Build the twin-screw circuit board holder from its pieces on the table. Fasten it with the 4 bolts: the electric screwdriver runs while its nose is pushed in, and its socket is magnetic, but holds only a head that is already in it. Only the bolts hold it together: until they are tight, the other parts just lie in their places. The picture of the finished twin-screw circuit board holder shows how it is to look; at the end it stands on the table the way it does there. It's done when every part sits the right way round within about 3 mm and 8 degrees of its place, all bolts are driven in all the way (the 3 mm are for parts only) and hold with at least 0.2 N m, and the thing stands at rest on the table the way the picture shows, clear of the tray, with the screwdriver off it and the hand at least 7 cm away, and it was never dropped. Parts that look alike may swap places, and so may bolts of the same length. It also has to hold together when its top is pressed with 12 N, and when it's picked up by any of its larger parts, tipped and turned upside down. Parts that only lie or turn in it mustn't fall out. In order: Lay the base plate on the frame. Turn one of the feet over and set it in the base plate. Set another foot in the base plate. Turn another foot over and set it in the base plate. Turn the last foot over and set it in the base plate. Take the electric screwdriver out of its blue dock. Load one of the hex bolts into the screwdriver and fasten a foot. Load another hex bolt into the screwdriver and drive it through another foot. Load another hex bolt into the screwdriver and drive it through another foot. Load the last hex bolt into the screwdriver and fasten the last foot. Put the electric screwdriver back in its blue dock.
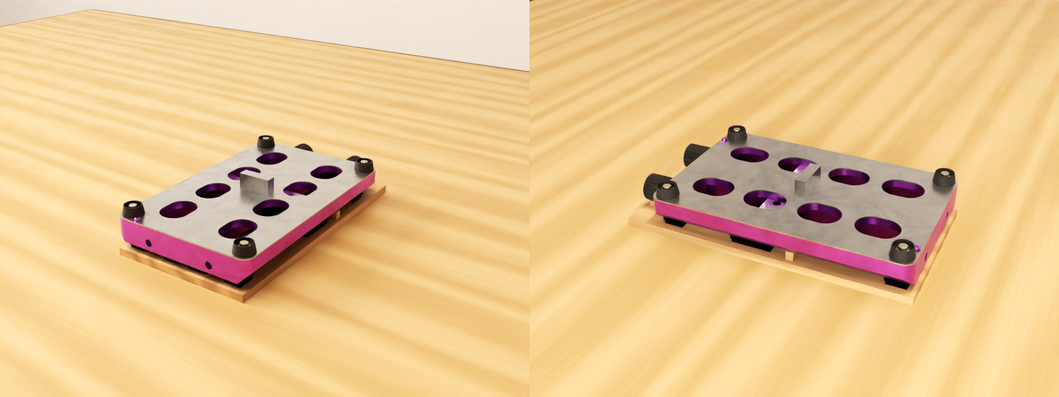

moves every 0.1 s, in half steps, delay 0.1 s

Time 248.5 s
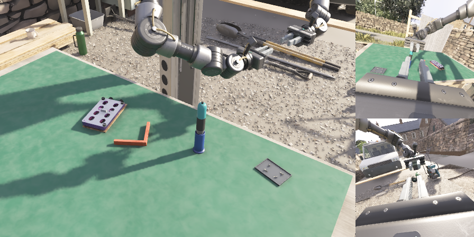C539 R588641545577500564564500423014e476610499 L607641561423500436436500577024e667599660

R481500485500506500500 L484498482500506500500 B500500522
R481500485500506500500 L483500480500506500500 B500500516
R481500485502506499500 L484500479500506500500 B500500510
R481500485502506499500 L484500479500506500500 B501500504
R481500485500506500500 L487500482500506500500 B509500500
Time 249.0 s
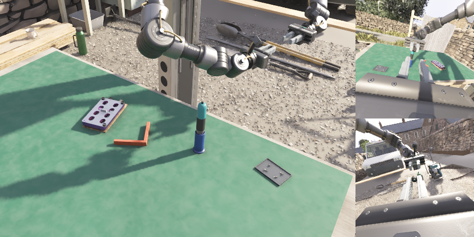C539 R590641546575500566566500425014e478610496 L608641562425500434434500575024e665601663

R485500489500504500500 L488500486 B523500500
R494502487 L495502486500502500500 B538500500
R505506488501502502500 L505506485501502502500 B550500500
B558500500
B561500500
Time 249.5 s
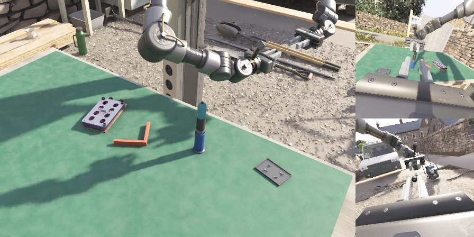C539 R595641533577500563563500423014e483610485 L614640549423500437437500577024e674602649

B558500500
B550500500
B539500501
B525500500
hold
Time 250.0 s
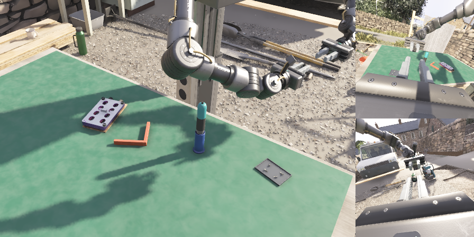C539 R613641511578500563563500422014e500610464 L633641526422500437437499578024e691602627

R491496505 L491496505 B501500493
R483494499499504498500 L485494498499502498500 B499500484
R475498487500506500500 L478496484499506498500 B500500472
R472502474500510500500 L477500467500510500500 B500500462
R469504471502510499500e463490500 L474504464503510500500 B500500454
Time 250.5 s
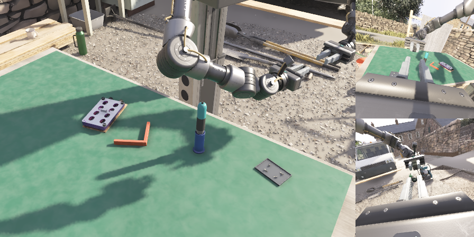C539 R609641506581501558558500419014e494609464 L629640521419500442442500581024e694602617

R467502478502510499500 L472500471500510500500 B500500445
R465498488500508500500 L470498481500508500500 B500500437
R467498492500508500500 L471498485500508500500 B499500430
R472498492500508500500 L474500485500508500500 B499500426
R478500493500506500500 L478500487499506498500 B500500421
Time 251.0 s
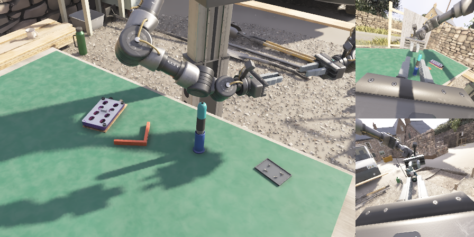C539 R581641492594500533533500406014e459607480 L605641500406500467467499594024e691604577

R479500494500506500500 L480500489500506500500 B501500417
R483500496 L483500493 B500500417
R489500502 L487498498500504500500 B500500416
B500500418
R500498503 L503498503 B500500421
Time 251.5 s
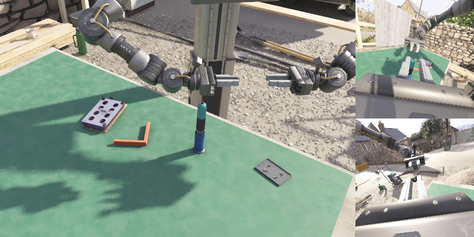C539 R544641486600500500500500400014e425606514 L569641486400500501501500600024e675604532

R507498499 L508502501500498500500 B500500425
R513500497500498500500 L514502501500496500500 B500500430
R519500497500496500500 L518500500500494500500 B500500436
R523500496500494500500 L523498502500494500500 B500500445
R527498495500494500500 L527498500500494500500 B500500454
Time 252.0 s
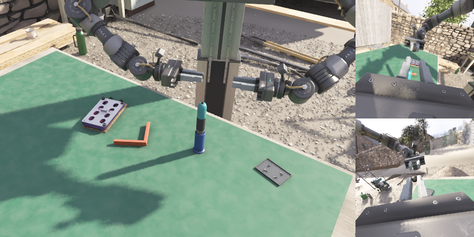C539 R516641490597500475475500403014e409607548 L541641484403500525525500597024e655604501

R530500492500492500500 L533500498500492500500 B500500462
R533500490500492500500 L536500495500492500500e532490515 B500500472
R535500488500490500500 L539500496500490500500 B500500483
R536500487500490500500 L541500496500490500500 B500500493
R536500487501490502500 L540502497500490500500
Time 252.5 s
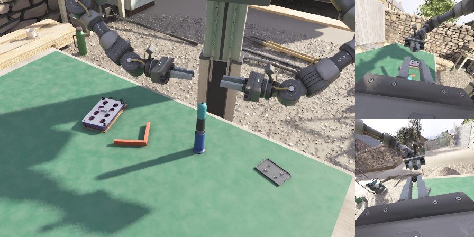C539 R510641493595500469469500405014e408608559 L534640485405500531531500595024e650602492

R533500492501492502500 L533500498500492500500
R519498494 L520500499
R509500498 L508498501
L501500502
L500500500500498500500
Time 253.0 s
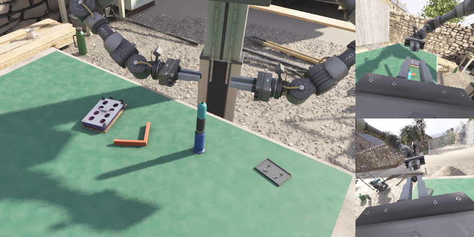C539 R516641491596501474474501404014e412609554 L541641484403500526526500597024e656601495

R500500500500498500500
hold
hold
hold
hold
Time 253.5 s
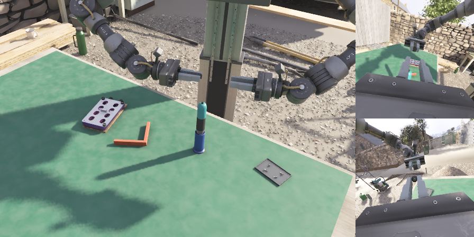C539 R517641491597501475475501403014e412609553 L541641484403500525525500597024e656601495

hold
hold
hold
hold
hold
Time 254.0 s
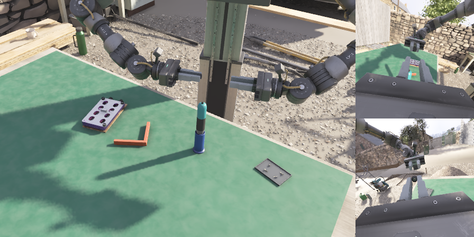C539 R517641490597501475475501403014e412609553 L541641484403500525525500597024e656601495

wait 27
R496500501
R488504505503500503500
R473510508505500509500
R451520517510500518500
R429530522513500524500
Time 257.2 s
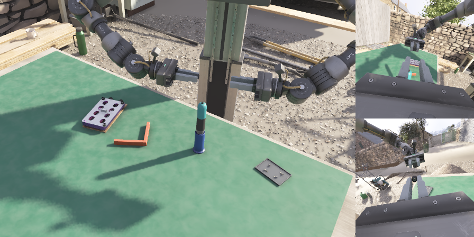C539 R513642491597505474474502403014e410608554 L541641484403500525525500597024e656601495

R409538526516500531500
R399542530517502535500
R396542530517502535500
R396546530519502534500
R397548528519502534500
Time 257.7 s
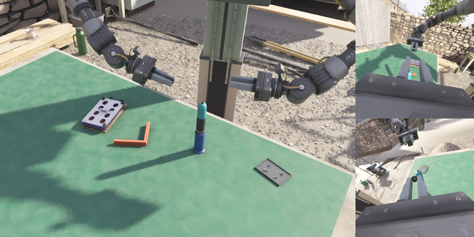C539 R490652498591533476472508404014e399595562 L541641484403500525525500597024e656601495

R396552530519504537500
R397554531519504537500
R399558530519504537500
R397558528517504535500e488468508
R399558527516506537500
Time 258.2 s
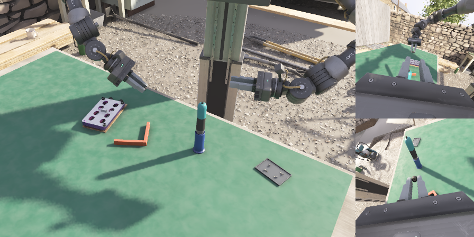C539 R465665506576562480465514407014e393585568 L541641484403500525525500597024e656601495

R397558528516508537500
R399558530516508537500
R397558531516506537500
R396560530516508537500
R397562528514508538500
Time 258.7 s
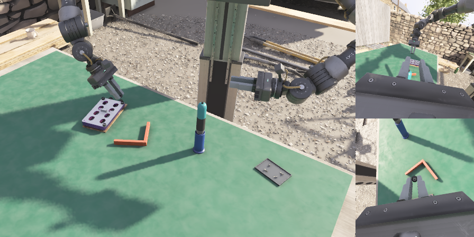C539 R440679513553584486456514411014e391580570 L541641484403500525525500597024e656601495

R400564529514508538500
R400566529513508539500
R402568527513510539500e510512478
R405568528512510538500
R408564525510508536500
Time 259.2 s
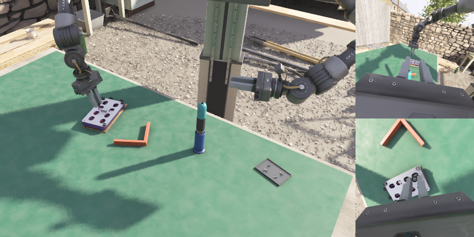C539 R415695520524597494446508417014e392582567 L541641484403500525525500597024e656601495

R418560524510508533500
R434548518508506527500
R455534513504504520500
R473520508503504513500
hold
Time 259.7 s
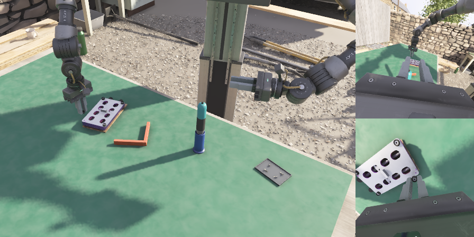C539 R398707525501600500440500420014e396588562 L541641484403500525525500597024e656601495

hold
hold
R500500500
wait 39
R500504500
R502510499
R502520499
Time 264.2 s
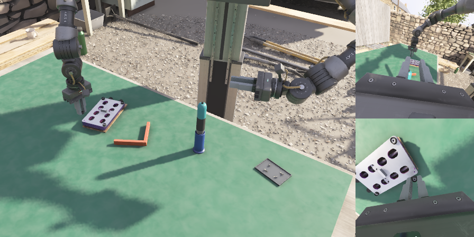C539 R397708525500600500439500420014e397589562 L541641484403500525525500597024e656601495

R503526497
R503532497
R503532497
R500526500
R502518499
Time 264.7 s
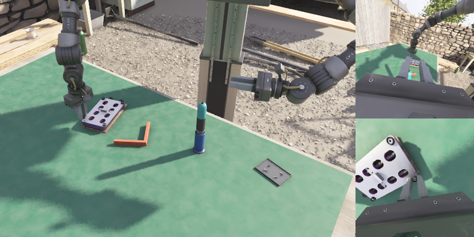C539 R398714525500600501439501420014e400594560 L541641484403500525525500597024e656601495

R501510502
hold
R500502500
hold
hold
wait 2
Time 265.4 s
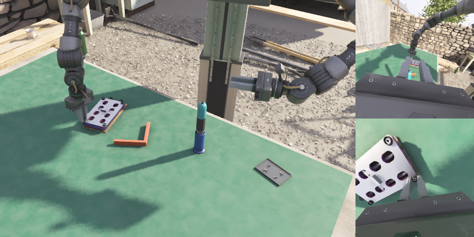C539 R398717524500600501439500420014e401596559 L541641484403500525525500597024e656601495

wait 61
R500500500500500500510
hold
hold
hold
R500498500 L504504499500500497485
R500492500 L512512495498500491500
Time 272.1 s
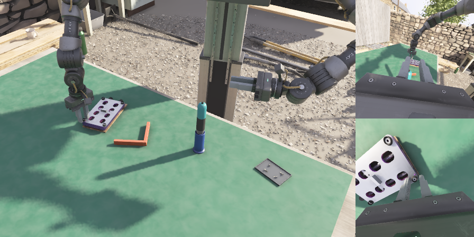C539 R398717524500600501439500420024e401596559 L541641484403500525525500597024e656601495

R504480499500500500532 L524526487494500481500
R514468495 L538546480491500468500
R532456491 L554566471487500455500
R553446485 L569582466485500444500
R572440479 L576592463483500438500
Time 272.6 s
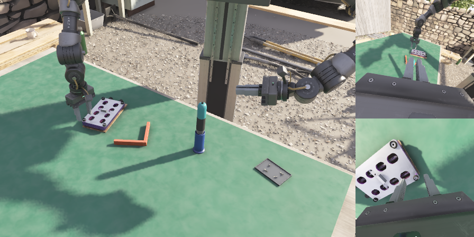C539 R401711524500600500439500420054e399592560 L548649481405521525525500597008e659595493

R585440473 L578600461483500435500
R594440471 L578602461485500434500
R598442470 L578602461485500434500
R597442471 L578600461483500435500
R600444471e522482449 L578600461482502434500
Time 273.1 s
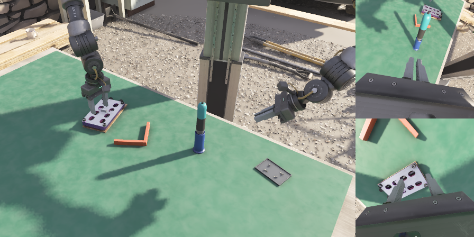C539 R421697517500600500439500420056e398585556 L566673471429568518525500597008e657585488

R600448471 L575598461482502434500
R601454470 L573598462482500434500
R601458470500500500500 L570596465484498437500e414518466
R603458469 L563586472485500444500
R604458470 L551570477488500452500
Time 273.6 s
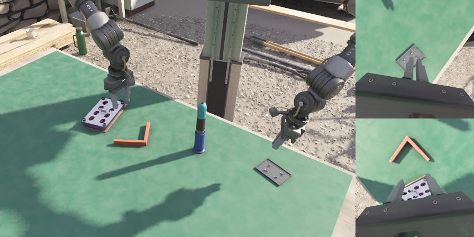C539 R448683509500600500439500420056e408582539 L587699461480598506525500597008e637587478

R604456470e563486426 L535548485491500468500
R604458473 L519528494494500481500
R605456472 L507512499
R605460475e583468425
R605462472
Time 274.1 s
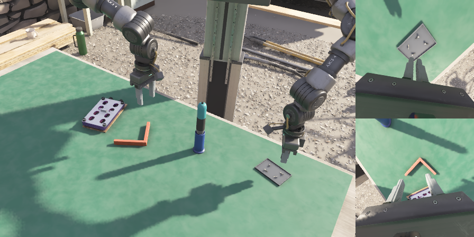C539 R470674503499600500439499420056e421579525 L593708458500600500526500597008e629591477

R606466469e595456430
R607468468e601458439
R606468466
R607472468 L500500500
R603478472
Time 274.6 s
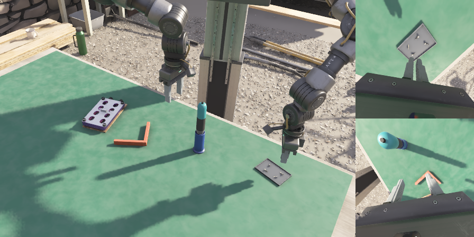C539 R499665494499600500439500420056e449570507 L593708458500600500525500597008e629591477

R595480472
R575486477e576486481
R552492484
R529496491e533484492
R511496498
